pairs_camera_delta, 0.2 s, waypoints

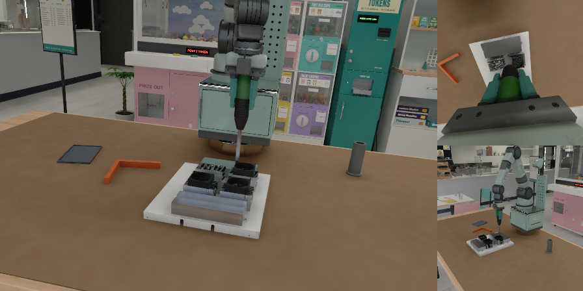R 61 -108 900, -7 94 33, 97 13 -18, 37. Camera 428, 7 -94 -33

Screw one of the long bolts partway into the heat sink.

rotation rx=+0.0 ry=+0.0 rz=+0.1 grip=-10
